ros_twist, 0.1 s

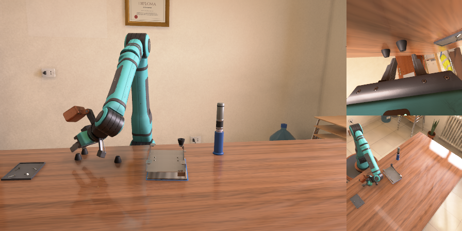R 325 -451 52, -77 -27 -58, 34 -94 0, 40. Base. Camera 1427 -802 418, -78 58 -21, 59 80 2

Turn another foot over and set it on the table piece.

twist: {linear: {x: 0.000, y: 0.000, z: 0.000}, angular: {x: 0.00, y: 0.00, z: 0.00}}
gripper: {position: 0.040}
cmd_vel: {linear: {x: 0.000, y: 0.000}, angular: {z: 0.00}}
